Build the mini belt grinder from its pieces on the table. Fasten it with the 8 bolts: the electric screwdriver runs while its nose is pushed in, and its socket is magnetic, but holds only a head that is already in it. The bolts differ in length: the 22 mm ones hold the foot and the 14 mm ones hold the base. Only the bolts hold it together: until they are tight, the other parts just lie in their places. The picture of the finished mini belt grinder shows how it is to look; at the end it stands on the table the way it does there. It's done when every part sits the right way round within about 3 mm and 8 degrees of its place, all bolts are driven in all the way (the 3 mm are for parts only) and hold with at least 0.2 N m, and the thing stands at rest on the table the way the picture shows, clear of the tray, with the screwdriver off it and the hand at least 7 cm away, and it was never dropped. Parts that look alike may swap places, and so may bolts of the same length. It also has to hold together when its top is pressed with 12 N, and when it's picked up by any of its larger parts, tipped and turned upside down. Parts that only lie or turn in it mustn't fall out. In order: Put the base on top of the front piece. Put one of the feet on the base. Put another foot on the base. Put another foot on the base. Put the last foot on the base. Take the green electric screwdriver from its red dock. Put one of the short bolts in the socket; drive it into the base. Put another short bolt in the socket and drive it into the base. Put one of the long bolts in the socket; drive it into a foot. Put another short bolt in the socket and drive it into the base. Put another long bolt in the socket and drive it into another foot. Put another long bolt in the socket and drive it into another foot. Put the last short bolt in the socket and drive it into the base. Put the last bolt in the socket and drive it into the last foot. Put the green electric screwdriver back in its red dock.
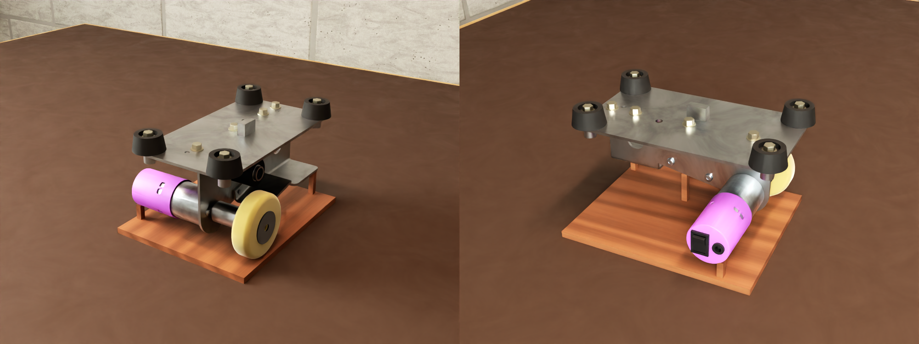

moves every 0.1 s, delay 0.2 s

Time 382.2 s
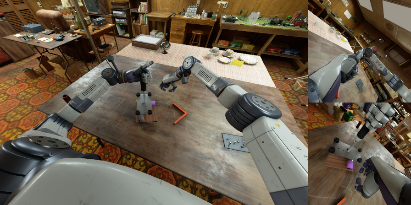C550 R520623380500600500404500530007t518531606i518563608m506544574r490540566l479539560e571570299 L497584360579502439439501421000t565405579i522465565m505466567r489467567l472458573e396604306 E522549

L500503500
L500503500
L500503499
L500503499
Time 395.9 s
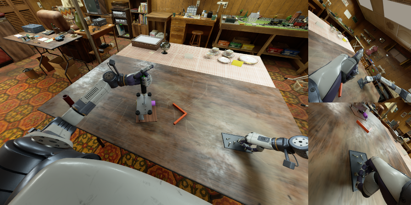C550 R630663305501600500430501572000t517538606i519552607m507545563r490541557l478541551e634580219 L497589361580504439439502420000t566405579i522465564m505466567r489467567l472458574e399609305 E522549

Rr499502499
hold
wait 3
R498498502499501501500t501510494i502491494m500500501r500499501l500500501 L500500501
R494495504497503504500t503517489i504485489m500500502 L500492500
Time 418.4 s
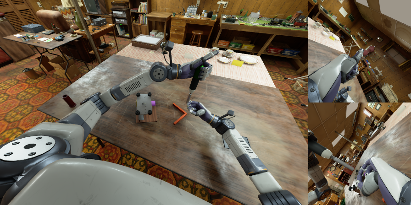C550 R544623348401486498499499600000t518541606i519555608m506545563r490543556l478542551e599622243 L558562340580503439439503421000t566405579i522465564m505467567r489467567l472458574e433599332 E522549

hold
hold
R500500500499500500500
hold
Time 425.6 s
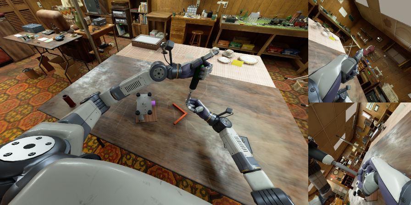C550 R543619350402480500500500600000t517541606i519555608m506545563r490543556l478542551e596624244 L558562339580504439439503421000t566405579i522465564m505467567r489467567l472458574e433598332 E522549

R499498501
R501498502
Rt503512493i503489492
R502500500t502512492i502492496 Lr500498494
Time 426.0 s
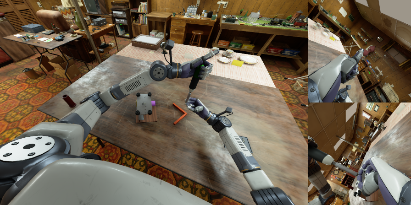C550 R542618351402480500500500600000t517540607i519554607m506545563r490543556l478542551e596624245 L558562340580505440439503420000t566405579i522465564m505467567r489467567l472458573e432598332 E522549

R502500498
R501499497
R499499497
R498499498t501509495i501493496 Lm500496493
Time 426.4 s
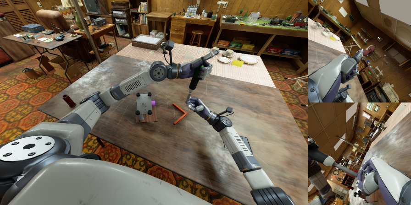C550 R543618351402480500500500600000t518542605i519552606m506545563r490543556l478542551e596623245 L558562340579505439439503421000t566405579i522465564m505467567r489468566l472458573e432598332 E522549

R497499499t501506497i501495498m500500501r500500501
R498501499t500502499i500498500m500499502r500499502l500499501
R500503499m500499504r500499503l501499503
R501504499m500499504r500499504
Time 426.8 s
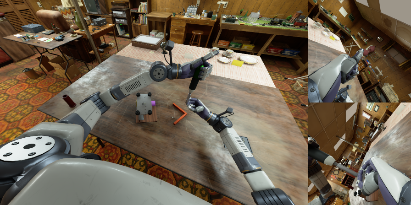C550 R543618350402480500500500600000t517542605i519552606m506545563r490543556l478542551e596624244 L558562339580504439439502421000t566405579i522465564m505467567r489468566l472458573e432598332 E522549

R501503500t501504498m500500504r500499503l501499503
R500502500500500500500i501497499m500500502
R500499500t501505497i501496498 L500500500500500501500
Rt501506497r500500499l500501500
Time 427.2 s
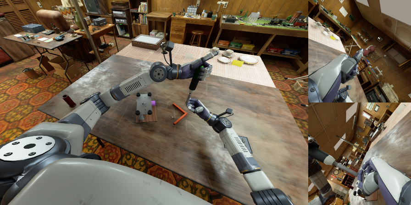C550 R543619350402480500500500600000t517541606i519552607m506544567r490542560l479540554e596624244 L558563339580504440439502420000t566405579i522465564m505467567r489468566l472458573e432599332 E522549

Rt501507496i500495498m500500499l500501499
L500499499501500500500
Rt501508496i501494497r500501499l500500499
Rt501508495i501493496m500500499r500501499l500500499
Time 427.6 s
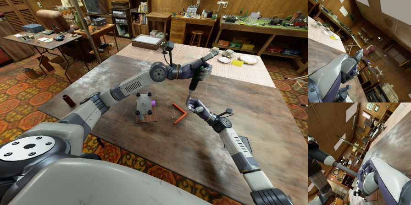C550 R543619350402480500500500600000t517542606i519552607m506544567r490541560l479541554e596624244 L558563340580504440439502420000t566405579i522465564m505467567r489468566l472458573e432599332 E522549

Rt502509495m500500498r500501498
Rt502509494i502492495l500501499
Rt502510494l500501499
Ri502491495m500501499r500500499l500501499
Rt502511493m500501498l500500499
Rt502512493i502490494r500501498
Rl500500499
Rm500500499
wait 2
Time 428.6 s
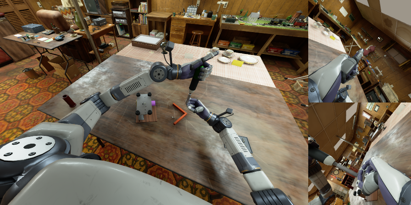C550 R543619350402480500500500600000t517543606i520552607m506545563r490543556l478541552e596624244 L558563339580504440439502420000t566405579i522465564m505467567r489468566l472458573e432599332 E522549

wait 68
R503502499t502510493i502491494 L499495500
R510505499t501502497i500498498m500499504r499499502l501500501 L498487500501500499500
R519509500500500499500t501493501i499507500m500498507r500498507l500499504 L492482502
R525512501501499496500t501489501i499510501m500500507r500497508l500498505 L482484506
R524512502502499492500t500490501m500500504 L471488510
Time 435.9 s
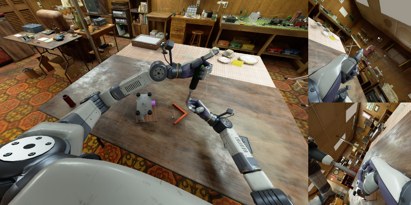C550 R544620350402480500500500600000t517542606i519552607m506545563r490543556l478542552e596624244 L558561340580503440440502420000t566405579i522465564m505467567r489468566l472458573e433598332 E522549

R513509503503498487500i499505501m500500502r500499504 L463493512
R503506504503497483500m500500502l501500502 L461496512
R499504504504497481500m500500504 L461497513
R498503504504497481500m500500502 L461498513
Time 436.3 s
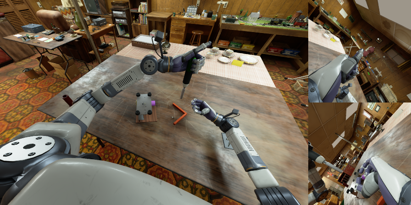C550 R553625351401490498499498600006t518532606i518562608m507544570r490540564l478540556e599621246 L547556343580503440440503420000t566405579i522465564m505467567r489468566l472458573e424596331 E522549

R498503503504497482500m500500502l500500502 L461497513
R497503503504497482500e514483508 L461497513
R496502504504497481500 L460498513
R497502504503497481500 L461499512
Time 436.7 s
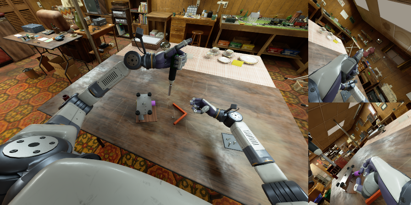C550 R552627352402516494493494600007t517531606i518562608m507544573r490540566l479540558e604616249 L531555349580503440440503420000t566405579i522465564m505467567r489468566l472458573e413596326 E522549

R497503504504497481500 L461498512
R497503504504497481500 L461498513
R496503504504497482500 L463499513
R496503504504497482500 L463500513500501500500
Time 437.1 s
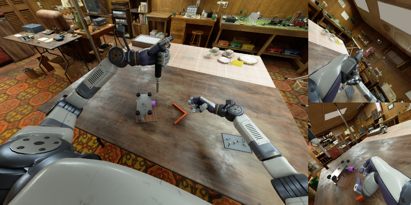C550 R551630354410542491487491599007t517531606i518562608m507544574r490540566l478540559e609609253 L515555354580503440440503420000t566405579i522465564m505467566r489468566l472458573e404596320 E522549

R496504504504497482500 L461499513e484496490
R496504504504497481500 L461498514
R495504503503497481500 L464497513
R495503503503497481500 L469497511
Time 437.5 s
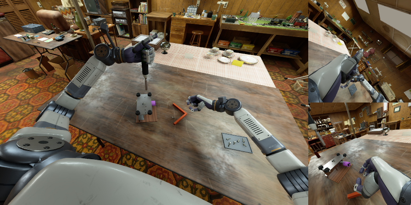C550 R550632355424564491480490597007t517531606i518562608m507544574r490540566l478540559e612603257 L499554359580502439439503420000t566405579i522465564m505467566r489468566l472458573e398595316 E522549

R495503504504497481500 L474497509
R495503504504497482500e502482513 L478498507
R495503503504497482500 L483499506
R495503503504497481500 L488498504
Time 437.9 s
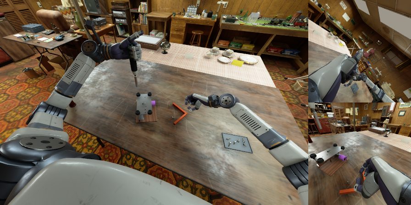C550 R549634357445583492473492596007t517531606i518562608m507544574r490540566l478540559e614596261 L486553364580502439439503421000t566405579i522465564m505467566r489468566l472458573e394593313 E522549

R494504503504497481500 L494499501
R495504503504497482500
R496505503503497482500
R496505503503497483500 L501499500
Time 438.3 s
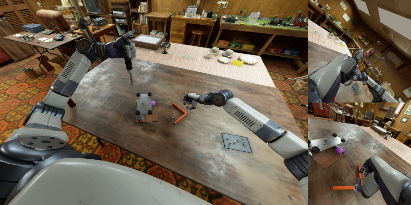C550 R548636359468595495467494594007t517531606i518562608m507544574r490540566l478540559e613590267 L481553366579502439439503421000t566405579i522465564m505467566r489468566l472458573e392593312 E522549

R496505503503498485500
R496507502503498488500
R497511501502498491500
R498515500501499495500
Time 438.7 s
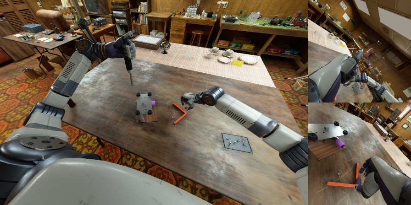C550 R547639360492600498463499593007t517531606i518562608m507544574r490540566l478540559e610587272 L481553366579502439439503421000t566405579i522465564m505467566r489468566l472458573e393593312 E522549

R499516499
R501513499
hold
R500502499
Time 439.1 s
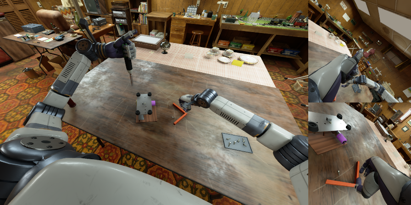C550 R546644360500600500461500592007t517531606i518562608m507544574r490540566l478540559e608589273 L481553366579502439439503421000t566405579i522465564m505467566r489468566l472458573e393593312 E522549

hold
hold
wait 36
R499500500500503499500
R498501499500508499500
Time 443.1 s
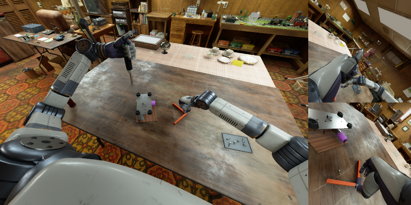C550 R546646360500600500462500592007t517531606i518562608m507544574r490540566l478540559e608589273 L481553366579502439439503421000t566405579i522465564m505467566r489468566l472458573e392593312 E522549

R495501498500512500500
R494501497501515500500e495505501
R494502496501518500500
R494503496500519500500
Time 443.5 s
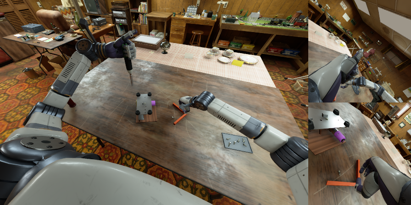C550 R546646360500600500471500596007t517531606i518562608m507544574r490540566l478540559e607591273 L481553366579502439439503421000t566405579i522465564m505467566r489468566l472458573e392593312 E522549

R493503497500520500500
R493503497500520499500
R493505496500520499500
R493507496500519500500
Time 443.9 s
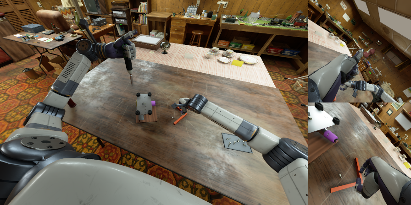C550 R543647359500600500497500600007t517531606i518562608m507544574r490540566l478540559e603595274 L481553366579502439439503421000t566405579i522465564m505467566r489468566l472458573e392593312 E522549

R494511496500519500500e483511505
R494514496500520500500
R494516496500520499500
R494515496500518499500
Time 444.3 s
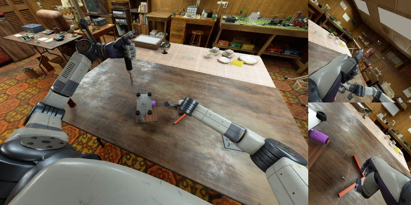C550 R541650357500600500524500597007t517531606i518562608m507544574r490540566l478540559e597600276 L481553366579502439439503421000t566405579i522465564m505467566r489468566l472458573e393593312 E522549

R494513496500516499500
R494511497500515500500
R495509498500513500500
R497507498500511500500e488503504
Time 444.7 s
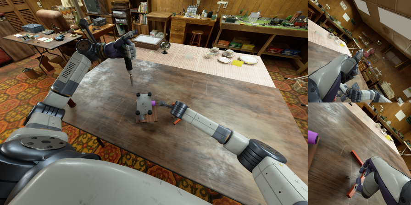C550 R538656356501600500549499587007t517531606i518562608m507544574r490540566l478540559e588605277 L481553366579502439439503421000t566405579i522465564m505467566r489468566l472458573e393593312 E522549

R498506498500508500500
R498504498500506500500
hold
hold
